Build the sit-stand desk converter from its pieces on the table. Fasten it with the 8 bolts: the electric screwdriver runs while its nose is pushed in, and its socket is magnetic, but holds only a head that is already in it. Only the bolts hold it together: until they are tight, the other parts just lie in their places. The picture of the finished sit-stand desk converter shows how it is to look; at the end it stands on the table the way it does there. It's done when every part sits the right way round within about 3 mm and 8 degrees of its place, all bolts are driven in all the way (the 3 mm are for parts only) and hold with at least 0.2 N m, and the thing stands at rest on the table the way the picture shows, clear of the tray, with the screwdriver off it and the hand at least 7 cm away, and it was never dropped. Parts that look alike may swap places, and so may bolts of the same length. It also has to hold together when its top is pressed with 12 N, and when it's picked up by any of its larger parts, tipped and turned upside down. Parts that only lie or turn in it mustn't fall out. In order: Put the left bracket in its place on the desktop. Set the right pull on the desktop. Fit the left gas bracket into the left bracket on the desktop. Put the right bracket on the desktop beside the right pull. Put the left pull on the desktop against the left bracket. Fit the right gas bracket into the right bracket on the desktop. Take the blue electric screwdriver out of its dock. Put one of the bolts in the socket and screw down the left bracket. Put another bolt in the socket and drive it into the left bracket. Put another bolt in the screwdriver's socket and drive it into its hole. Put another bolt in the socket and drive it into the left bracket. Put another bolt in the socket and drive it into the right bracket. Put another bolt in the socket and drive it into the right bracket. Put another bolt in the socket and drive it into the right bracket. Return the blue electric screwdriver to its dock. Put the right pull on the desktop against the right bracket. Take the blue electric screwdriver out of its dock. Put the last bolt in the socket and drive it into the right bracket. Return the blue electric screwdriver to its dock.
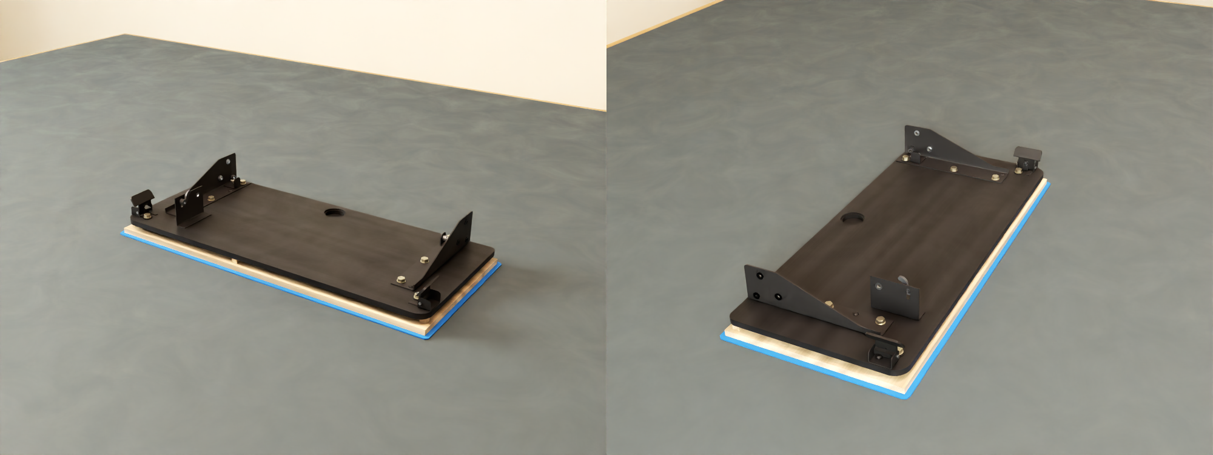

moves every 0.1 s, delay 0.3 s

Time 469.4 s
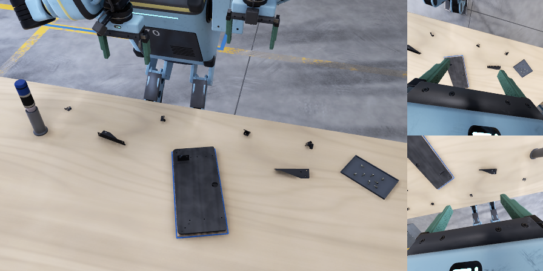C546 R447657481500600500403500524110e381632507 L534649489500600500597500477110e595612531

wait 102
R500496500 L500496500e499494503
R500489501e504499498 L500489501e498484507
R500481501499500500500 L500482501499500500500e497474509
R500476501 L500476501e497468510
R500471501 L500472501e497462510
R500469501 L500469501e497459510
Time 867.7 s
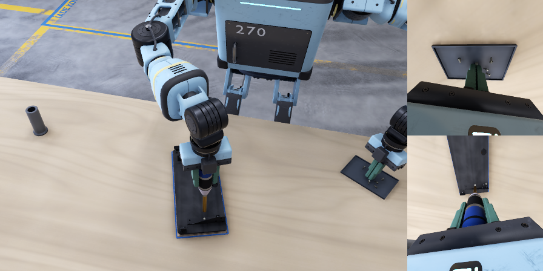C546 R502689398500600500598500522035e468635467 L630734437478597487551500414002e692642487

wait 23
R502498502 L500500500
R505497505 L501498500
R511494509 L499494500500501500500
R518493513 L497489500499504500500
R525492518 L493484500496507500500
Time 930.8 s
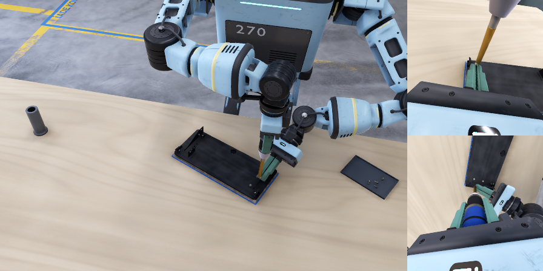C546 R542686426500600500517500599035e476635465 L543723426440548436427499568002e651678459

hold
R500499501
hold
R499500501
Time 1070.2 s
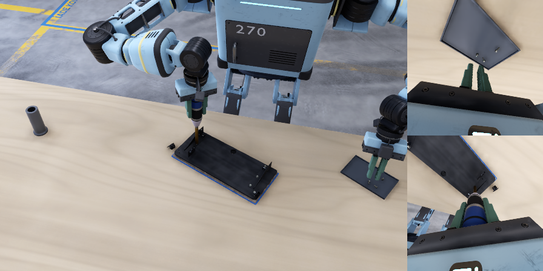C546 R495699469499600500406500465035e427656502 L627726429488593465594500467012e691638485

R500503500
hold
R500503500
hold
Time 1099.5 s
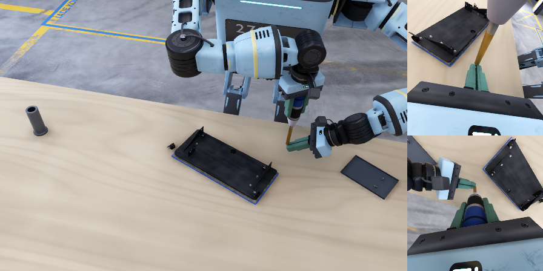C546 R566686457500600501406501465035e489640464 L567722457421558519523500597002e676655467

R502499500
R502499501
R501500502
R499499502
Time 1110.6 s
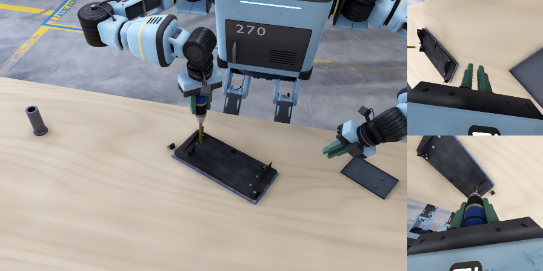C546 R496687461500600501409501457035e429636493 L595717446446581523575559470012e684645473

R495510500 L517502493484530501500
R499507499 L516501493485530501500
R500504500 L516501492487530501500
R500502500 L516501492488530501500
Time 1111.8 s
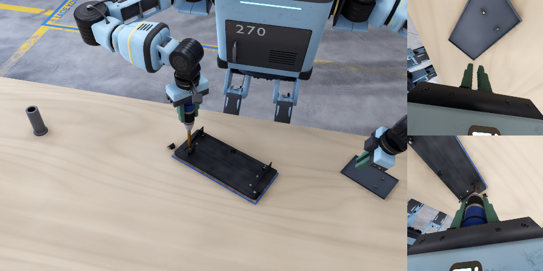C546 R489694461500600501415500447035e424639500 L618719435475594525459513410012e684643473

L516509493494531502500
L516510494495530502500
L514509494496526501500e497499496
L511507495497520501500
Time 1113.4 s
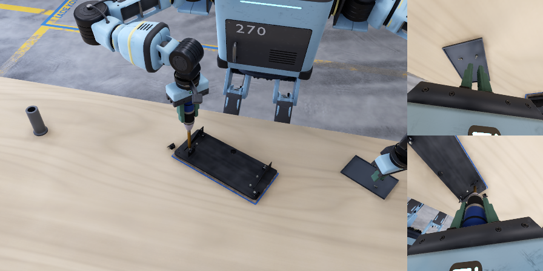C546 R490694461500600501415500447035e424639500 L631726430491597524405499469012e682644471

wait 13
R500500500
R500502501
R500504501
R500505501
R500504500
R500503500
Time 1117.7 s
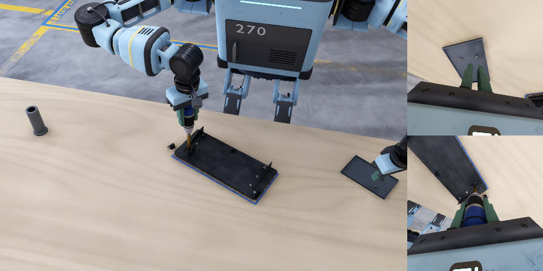C546 R489698461500600500415500447035e424641501 L631726430491597524405499469012e682644471

hold
hold
Re505536505
hold
R500500500500500500500
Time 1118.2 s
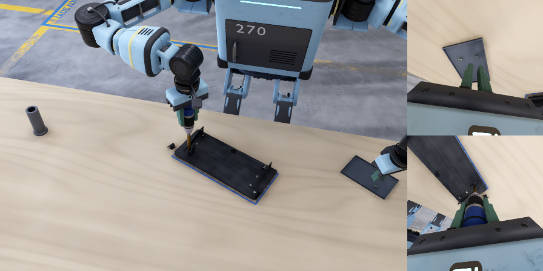C546 R489698461499600501415500447035e424641501 L631726430491597524405499469012e682644471

R500500500
hold
hold
hold
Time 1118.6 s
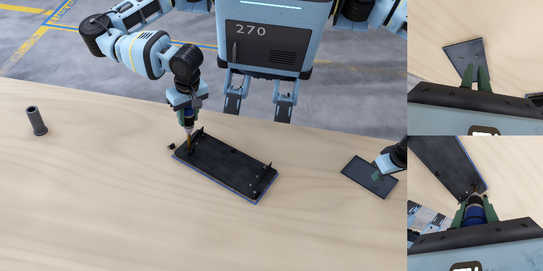C546 R489698461499600501415500447035e425650502 L631726430491597524405499469012e682644471

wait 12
R500500500
R500502500
R500503500
hold
R500503500
hold
R500503500
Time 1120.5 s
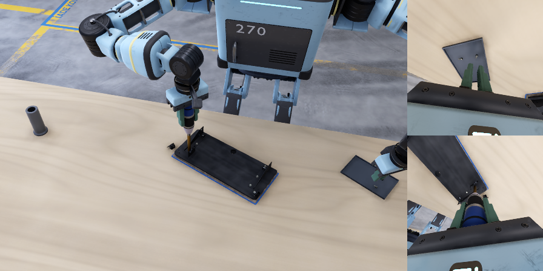C546 R489699461499600501415500447035e425650502 L631726430491597524405499469012e682644471

R500503500
R500504500
hold
hold
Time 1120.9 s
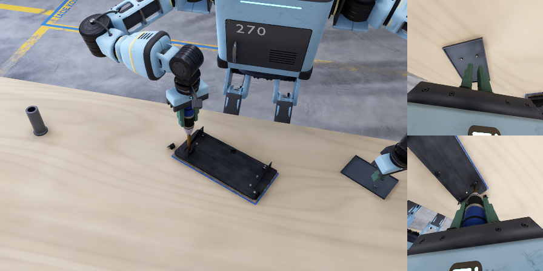C546 R489699461499600501415500447035e425650502 L631726430491597524405499469012e682644471

hold
hold
R500503500
R500504500
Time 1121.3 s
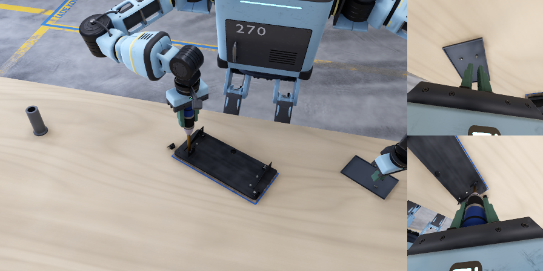C546 R489699461499600501415500447035e425651502 L631726430491597524405499469012e682644471

hold
hold
hold
hold
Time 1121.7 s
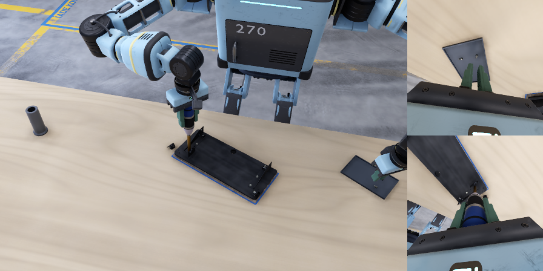C546 R489699461499600501416500447035e425651502 L631726430491597524405499469012e682644471

R500504500
hold
hold
hold
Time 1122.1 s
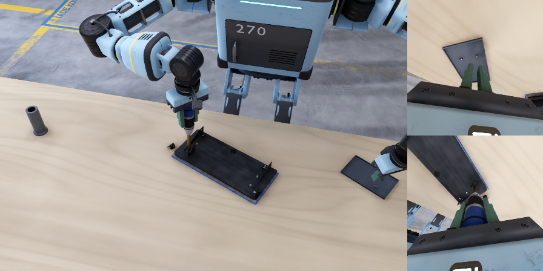C546 R489699461499600501416500447035e425651502 L631726430491597524405499469012e682644471

hold
hold
R500504500
hold
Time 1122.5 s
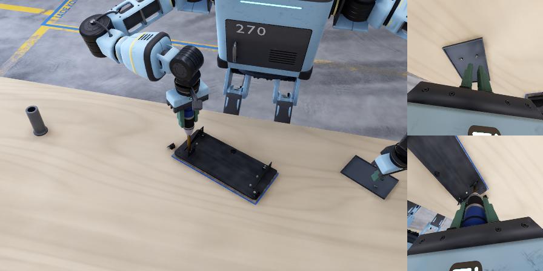C546 R489700461499600501416500446035e425651502 L631726430491597524405499469012e682644471

hold
hold
hold
hold
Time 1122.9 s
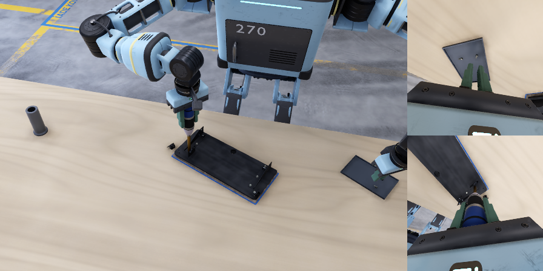C546 R489700461499600501416500446035e425651502 L631726430491597524405499469012e682644471

hold
hold
Re504518504
hold
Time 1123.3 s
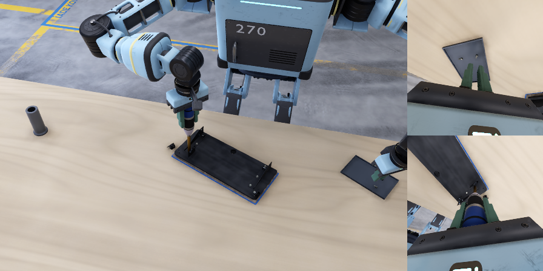C546 R489700461499600501416500446035e425651502 L631726430491597524405499469012e682644471

R500504500
hold
R500504500
hold
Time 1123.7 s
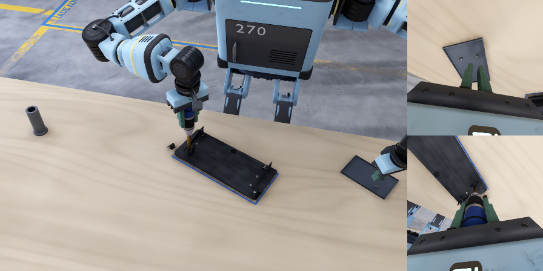C546 R489700461499600501416500446035e426655503 L631726430491597524405499469012e682644471

hold
hold
hold
R500504500
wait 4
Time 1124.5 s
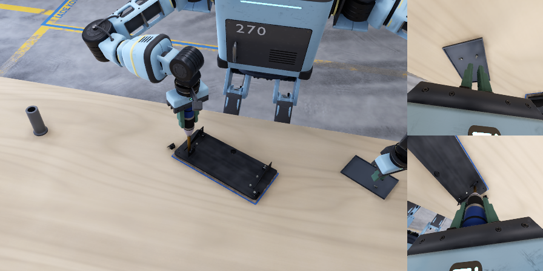C546 R489700461499600501415500447035e426655503 L631726430491597524405499469012e682644471

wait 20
R500503500
R500502500
R500501500
R501500500
R501499501
R501497501
R500497501
R500495500e498493499
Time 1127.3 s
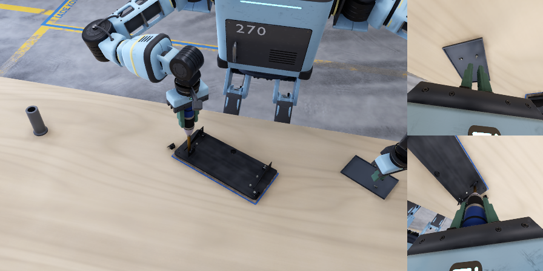C546 R489699461499600501415500447035e426655503 L631726430491597524405499469012e682644471

R501494500
R501495500e499492497
R500497500
hold
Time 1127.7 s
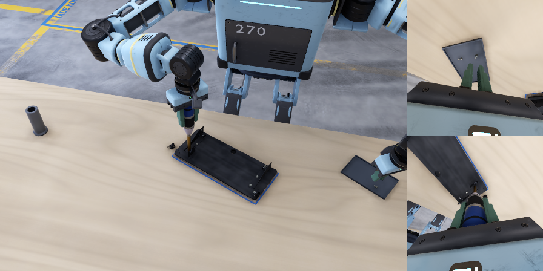C546 R489698461499600501416500446035e426653502 L631726430491597524405499469012e682644471

hold
hold
hold
hold
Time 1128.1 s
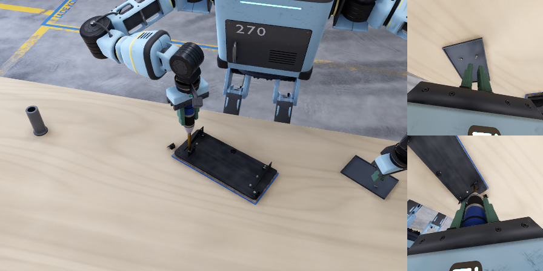C546 R490697461500600501415500447035e426652502 L631726430491597524405499469012e682644471

hold
R500499500
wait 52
R500498500 L501500500500500500497
R500495500 L501502500500501500506
R501490500 L500504500
R501484500 L500507500
R500481500 L501509500500501499500
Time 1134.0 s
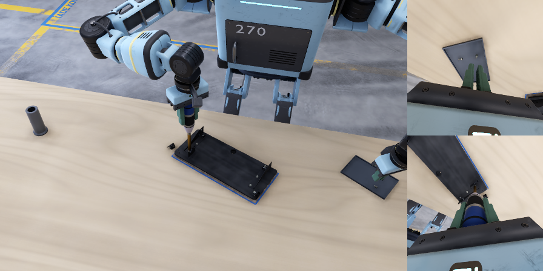C546 R489697461499600501415500447035e426652502 L631726430491597524405499469008e682644471

R499483500e499488497 L500511501
R500488500 L499512501500501500500
R500494500 L500510501500501500500
L501506500
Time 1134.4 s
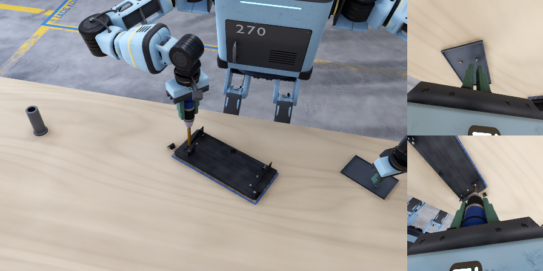C546 R490691461499600501415500447035e425649501 L631730430493597525404500471008e682646470

L500504500
L500503501
R500499500
hold
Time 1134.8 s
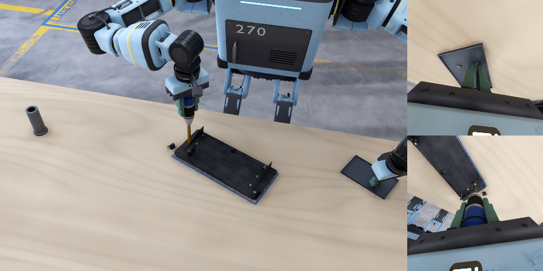C546 R490689461499600501415500447035e425647500 L631734430493597525404500471008e681647469

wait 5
L500501500
hold
L499501501
L500502501
L500502500
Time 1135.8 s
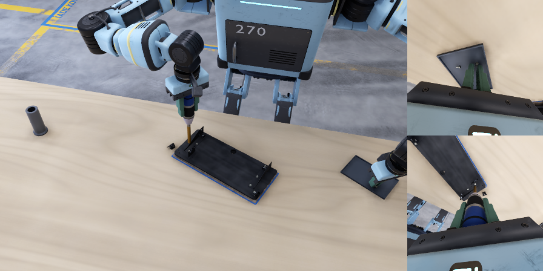C546 R489689461499600501415500447035e425647500 L631734430493597525404500471008e681648469

L500500500
hold
hold
hold
hold
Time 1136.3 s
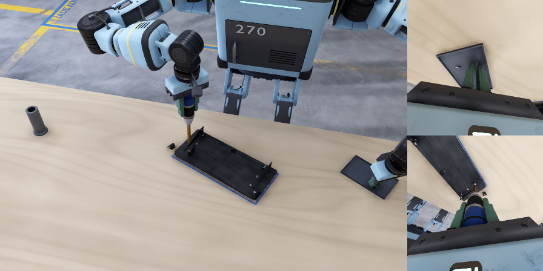C546 R489689461499600501415500447035e425647500 L631734430493597525404500472008e680648469

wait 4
L500501500500500500497
hold
L501501500500500500497
hold
hold
L500501500500500500504
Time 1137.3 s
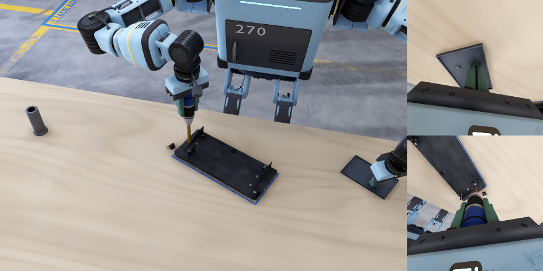C546 R489689461499600501415500447035e425647500 L631734430493597525404500471002e680648469

hold
hold
hold
hold
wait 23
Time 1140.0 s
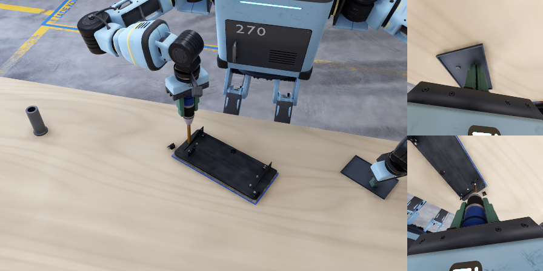C546 R489689461499600501415500447035e425647500 L631734430493597525404500471002e680648469

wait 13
R501499500
R505498500 L500498500
R511497499500501500500e505493491 L500495500
R518495499500502500500e509488485 L499491501500497500500
R525494499500502500500 L497488502501493500500
R534495499500502500500 L493485503502488500500
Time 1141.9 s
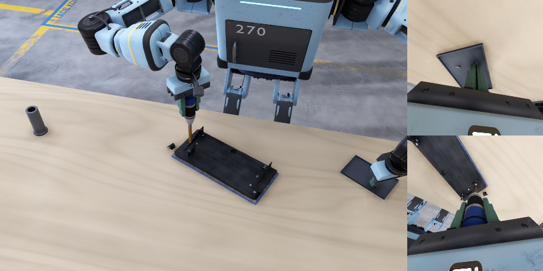C546 R492688461499600501415500447035e426646498 L631733430493597525404500472002e681647469

R541496498500503500500e528496470 L489484504503482500500
R545495497500504500500e532487468 L486484506504475499500
R546495497500504500500 L484484507505471499500
R546494497500504500500 L482486508506469499500
